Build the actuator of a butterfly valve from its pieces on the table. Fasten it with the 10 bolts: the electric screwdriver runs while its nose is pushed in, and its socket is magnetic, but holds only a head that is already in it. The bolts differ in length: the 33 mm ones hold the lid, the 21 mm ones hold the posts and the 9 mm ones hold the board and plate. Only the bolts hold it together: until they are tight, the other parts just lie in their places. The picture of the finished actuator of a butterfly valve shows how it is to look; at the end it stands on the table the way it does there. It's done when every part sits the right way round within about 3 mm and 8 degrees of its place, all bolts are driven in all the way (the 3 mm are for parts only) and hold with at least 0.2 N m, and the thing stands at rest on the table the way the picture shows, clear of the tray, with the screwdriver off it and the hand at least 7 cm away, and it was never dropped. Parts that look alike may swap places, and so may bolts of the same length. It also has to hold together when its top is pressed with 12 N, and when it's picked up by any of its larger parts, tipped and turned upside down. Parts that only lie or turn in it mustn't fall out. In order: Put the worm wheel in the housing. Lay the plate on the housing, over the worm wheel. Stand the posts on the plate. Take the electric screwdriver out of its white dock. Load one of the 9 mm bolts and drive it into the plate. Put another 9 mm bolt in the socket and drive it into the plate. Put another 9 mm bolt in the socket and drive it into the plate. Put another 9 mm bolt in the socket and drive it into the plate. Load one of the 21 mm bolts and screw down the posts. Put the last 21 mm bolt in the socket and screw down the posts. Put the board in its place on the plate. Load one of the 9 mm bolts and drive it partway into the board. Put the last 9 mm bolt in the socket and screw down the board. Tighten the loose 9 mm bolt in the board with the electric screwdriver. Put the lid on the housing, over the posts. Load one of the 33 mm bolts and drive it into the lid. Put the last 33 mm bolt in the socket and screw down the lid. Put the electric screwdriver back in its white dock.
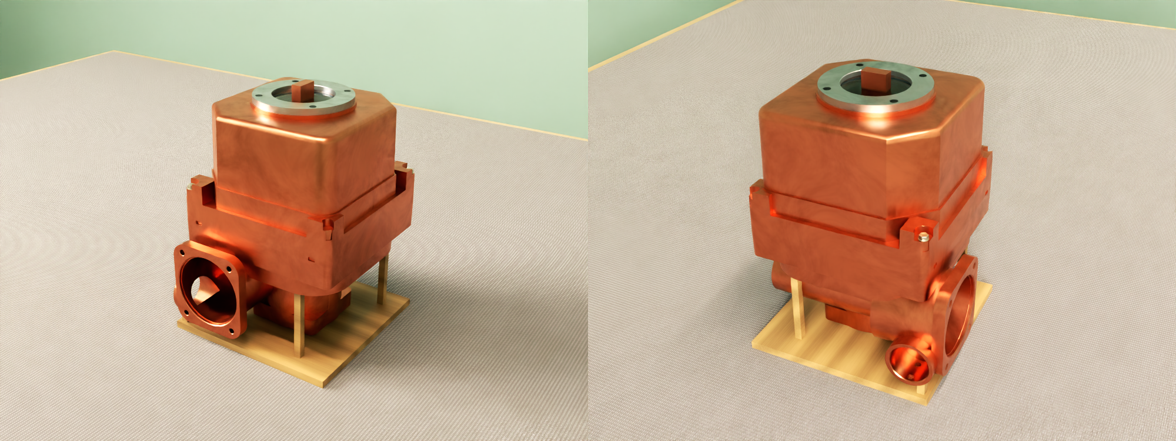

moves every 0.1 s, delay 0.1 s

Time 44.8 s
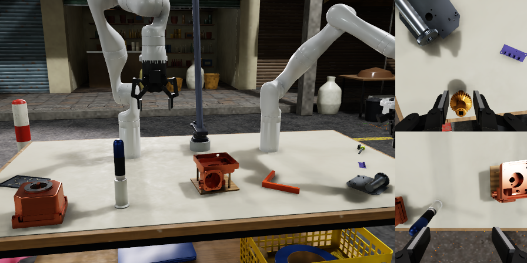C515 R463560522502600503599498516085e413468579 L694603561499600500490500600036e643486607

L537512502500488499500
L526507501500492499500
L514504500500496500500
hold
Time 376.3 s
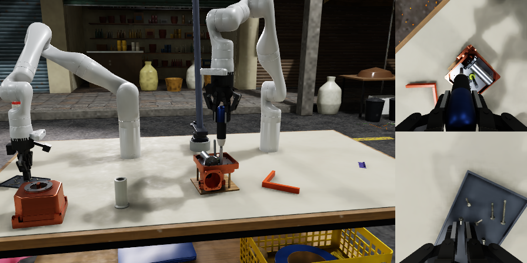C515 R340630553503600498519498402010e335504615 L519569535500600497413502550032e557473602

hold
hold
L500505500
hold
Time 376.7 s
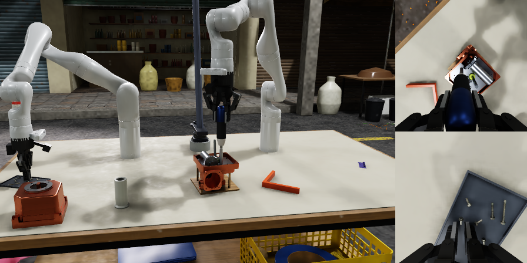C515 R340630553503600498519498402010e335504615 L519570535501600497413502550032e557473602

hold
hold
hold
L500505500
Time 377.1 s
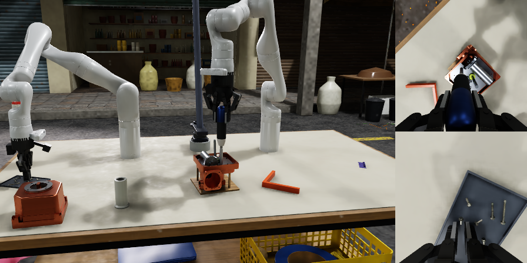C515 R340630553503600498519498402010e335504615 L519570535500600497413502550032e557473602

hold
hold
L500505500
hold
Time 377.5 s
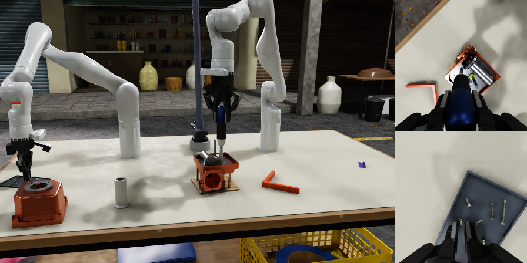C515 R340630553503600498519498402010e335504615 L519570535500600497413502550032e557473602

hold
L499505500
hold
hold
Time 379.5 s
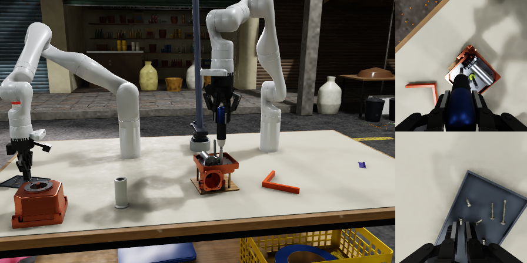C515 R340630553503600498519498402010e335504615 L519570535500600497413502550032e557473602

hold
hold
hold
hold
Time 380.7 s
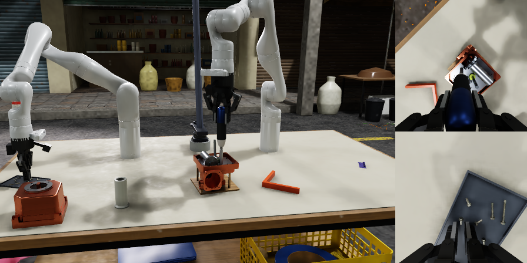C515 R340630553503600498519498402010e335504615 L519570535500600497413502550032e557473602

hold
hold
hold
hold
hold
hold
hold
L499505500
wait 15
L499503500
L499500500
L499498500
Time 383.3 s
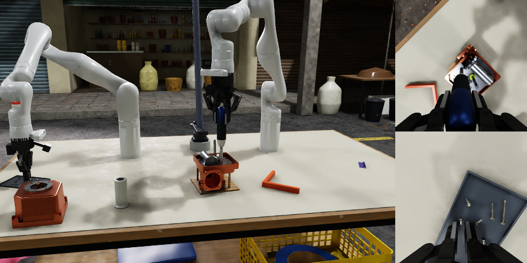C515 R340630553503600498519498402010e335504615 L519570535500600497413502550032e557473602

hold
L499501500
L499504500
L499506500
L500506500
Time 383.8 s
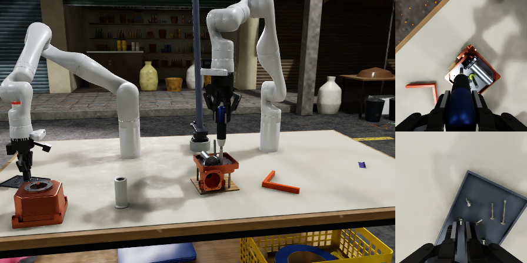C515 R340630553503600498519498402010e335504615 L519570535500600497413502550032e557473602

hold
hold
hold
hold
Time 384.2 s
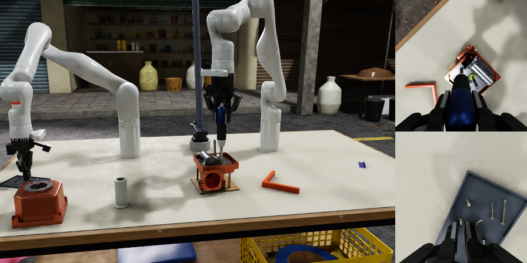C515 R340630553503600498519498402010e335504615 L519570535500600497413501550032e557473602

hold
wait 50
R500502500500500500495
R500502500500500500495
R500502500500500500495
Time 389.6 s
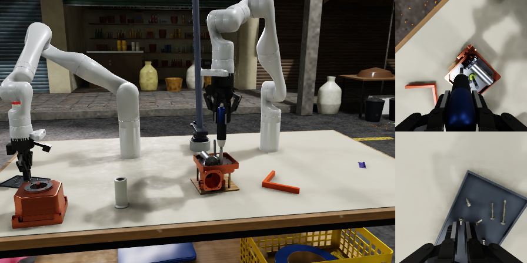C515 R340630553503600498519498402008e335504615 L519570535500600497413501550032e557473602

hold
R501502500
hold
hold
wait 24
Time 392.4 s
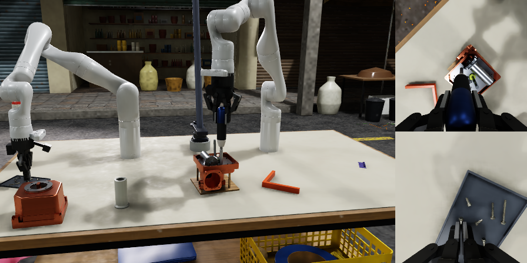C515 R340630553503600498519498402002e335504615 L519570535500600497413501550032e557473602

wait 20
R501497500 L499500500
R502491500 L499494500
R510483500500501498500 L500483500
R524478500501501495500 L500470500
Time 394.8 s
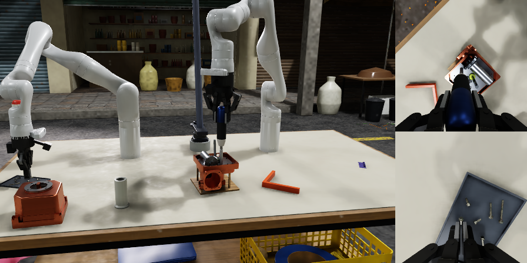C515 R341628553503600498519498402002e336503615 L519569535500600497413502550032e557473602

R538479498502500492500 L500461500
R548483497502500490500e502498498 L500463501
R552486497502500489500 L498463501
R552486498502500488500 L497463502500500502500
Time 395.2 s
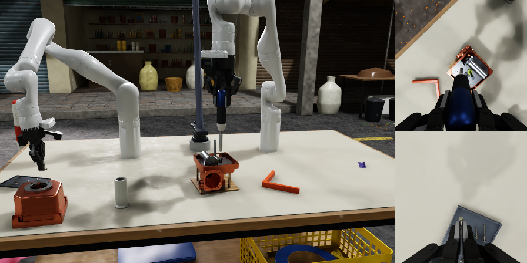C515 R358619552515599500518497402002e339500616 L519554535499600497413501550032e559472604

R552485498502500488500 L493475507499500508500
R551486499502501488500 L488489512497500515500
R549487497502501489500 L484500517496500520500e526480534
R546488497502500489500 L482503519496500522500
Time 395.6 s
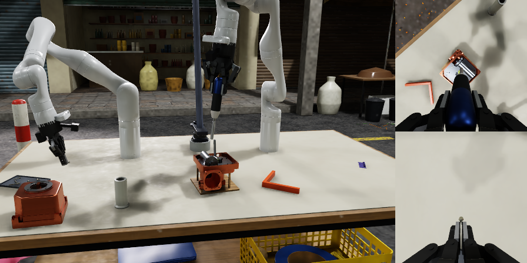C515 R382612551532595503517497401002e339499612 L514546540481598494415486551032e566466612

R546487497502500489500 L483505519496500524500
R549486497502500489500 L483505519497500524500
R552485498502500488500e496508488 L484504518497499523500
R553484499502500488500 L486503516497499519500
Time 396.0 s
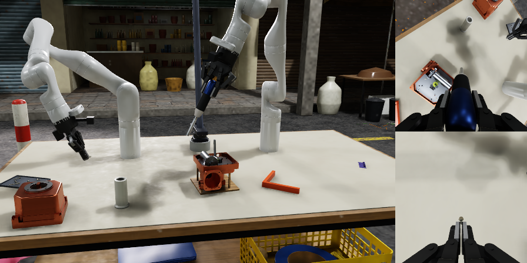C515 R403606549547588505517497401002e339501607 L506549548449586490424461552032e577461624

R553484499502501488500 L491503512497499515500
R552485497502501488500 L494501508498500510500
R550486497502500488500 L497500504499500505500
R550485496502500488500 L499500502500500502500
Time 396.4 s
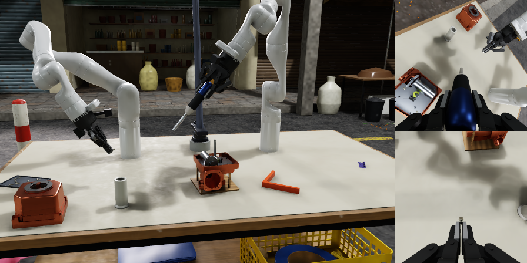C515 R425599548561579508516498401002e338504600 L503550551437577487430452553032e581460628

R550484497502500488500
R551484497501501488500
R551485497501501488500
R550485496502500488500
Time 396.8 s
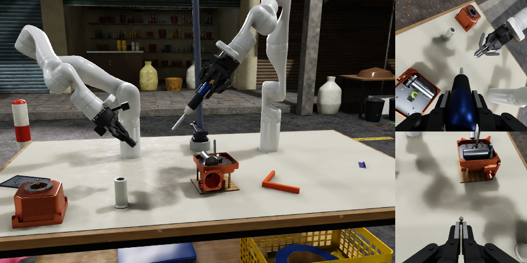C515 R443593547571569509515498401002e338508593 L504550552437576487430451553032e581460628

R548485496502500489500 L500499500500500501500
R545487497502501490500
R538490498501501491500
R526493499500501493500
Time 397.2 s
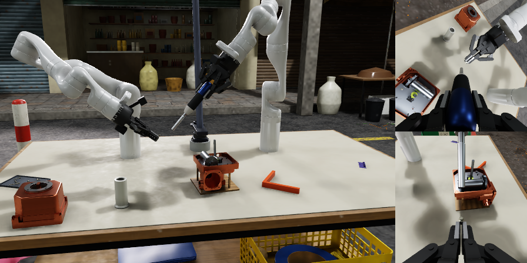C515 R463587546581558511514499401002e340514580 L503550552436576487431451553032e581460628

R514496499500500496500
R505498499
hold
hold
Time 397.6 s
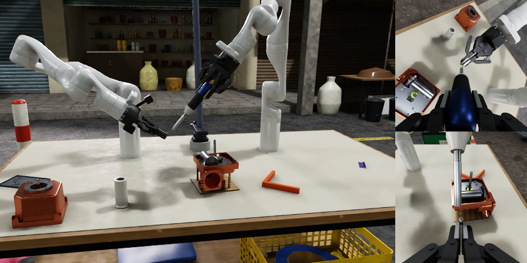C515 R468586545583554511514498401002e341517575 L504550552436576487431451553032e581460628

hold
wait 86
R501500500
R504499502
R507497505
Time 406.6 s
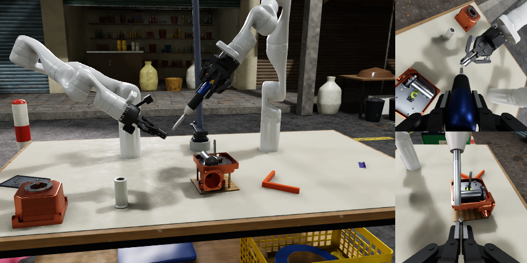C515 R469586545583554511514498401002e341517575 L504550552436576487431451553032e581460628

R508496505
R508496504
R506497503
R504496502
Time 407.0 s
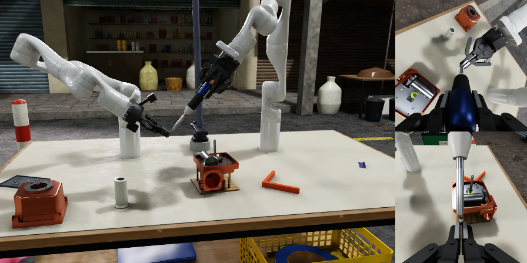C515 R472584547583554511514498401002e343515574 L504550552436576487431451553032e581460628

R503498500
R503500501500500500500
R502500501499500505500
R501498500498500512500
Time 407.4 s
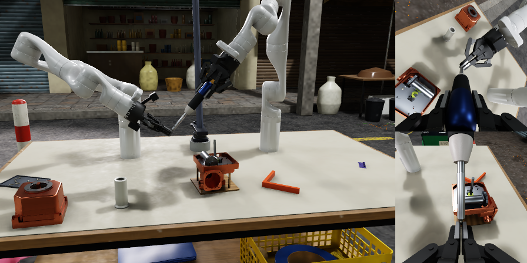C515 R473584548583555511514499401002e345512574 L504550552437576487430451553032e581460628

R500496500497500515500
R500496500497500515500 L498499500500499501500
R500497500497500514500 L498500500507491502500
R501497500497500513500 L499500500514483504500e493500503
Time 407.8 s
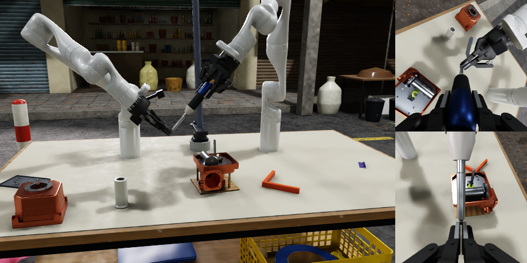C515 R473583547571570509514498401002e356496577 L504550552437577487430451552032e581460628

R501498501498500510500 L499500500517478504500e488500504
R501498501499499506500 L498499501518477504500e487500505
L497499500518477504500e487500505
L499500499518477505500e487501504
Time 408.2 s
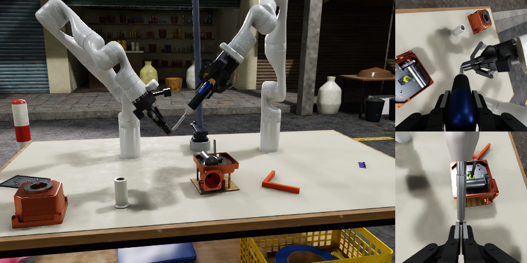C515 R473583548559580507515497401002e369484580 L504550552438577487422439513032e575460630

L498500500518477505500e487501504
L499498500519477504500e487501504
L499498500519477504500e486501504
L499499500519476504500e484502504
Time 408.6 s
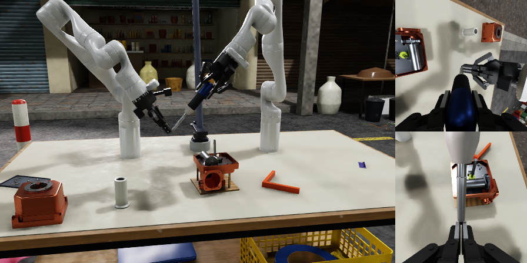C515 R473583548559580507515497401002e369484580 L503550552438578488428438470032e569460631

L499499500518477504500e483502505
R501499500 L499498500512484503500
R501498500 L499499500505493502500
L499499500
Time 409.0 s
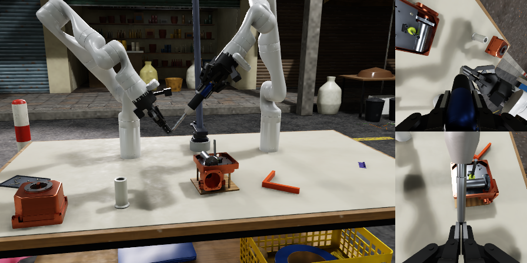C515 R473582548560580507515497401002e369484580 L503550552439578488442446439032e565461633

R500500500
hold
hold
hold
hold
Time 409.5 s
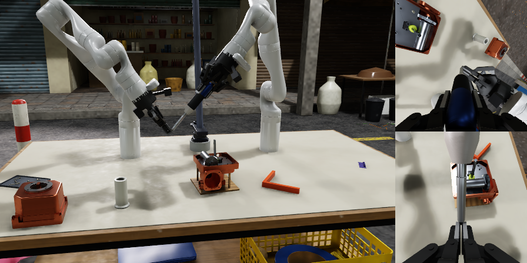C515 R473582548560580507515497401002e368484580 L503550552439578488443446439032e565461633

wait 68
R501500500500500500506
hold
hold
R499501500
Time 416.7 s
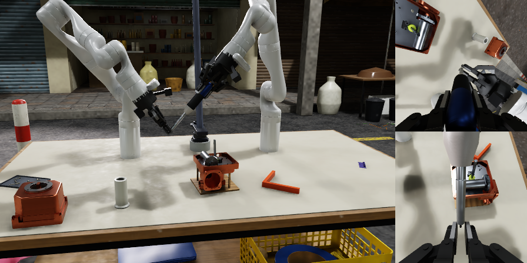C515 R473582548560580507515497401012e369484580 L503550552438578488443445439032e565461633

R496498500
R492494499
R486487497500501500500
R479481496501502500500
